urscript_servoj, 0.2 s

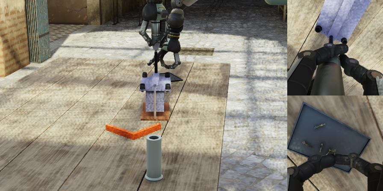R joints 61 64 -95 74 -47 0 124, 513 -495 43, 15 8 -98, 89 -44 11, 0, tips 0 -8 128, 23 93 137, 0 5 130, -23 89 139. L joints 94 -2 -103 81 -79 5 23, 502 -68 247, 2 2 -100, 86 50 2, 24, tips 0 13 143, 23 10 138, 0 -29 146, -23 3 143. Torso joints 840. Camera 193 1647 568, 19 -94 -29, -98 -20 -1
servoj([1.0700, 1.1187, -1.6561, 1.2886, -0.8231, -0.0086, 2.1709]) # right
rq_move(255) # right
set_thumb([0.000, -0.008, 0.128]) # right
set_index([0.023, 0.093, 0.137]) # right
set_middle([0.000, 0.005, 0.130]) # right
set_ring([-0.023, 0.089, 0.139]) # right
servoj([1.6459, -0.0279, -1.7922, 1.4205, -1.3748, 0.0859, 0.4056]) # left
rq_move(207) # left
set_thumb([0.000, 0.013, 0.143]) # left
set_index([0.023, 0.010, 0.138]) # left
set_middle([0.000, -0.029, 0.146]) # left
set_ring([-0.023, 0.003, 0.143]) # left
set_torso([0.840])

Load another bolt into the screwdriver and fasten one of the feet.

servoj([0.9699, 1.2408, -1.5935, 1.5051, -0.6164, -0.0034, 2.2232]) # right
set_thumb([0.000, -0.005, 0.126]) # right
set_index([0.023, 0.094, 0.136]) # right
set_middle([0.000, 0.002, 0.130]) # right
set_ring([-0.023, 0.088, 0.140]) # right
servoj([1.6375, -0.0300, -1.7982, 1.4149, -1.3693, 0.0863, 0.3994]) # left
rq_move(237) # left
set_thumb([0.000, -0.014, 0.126]) # left
set_index([0.023, 0.012, 0.137]) # left
set_middle([0.000, -0.003, 0.138]) # left
set_ring([-0.023, 0.002, 0.143]) # left
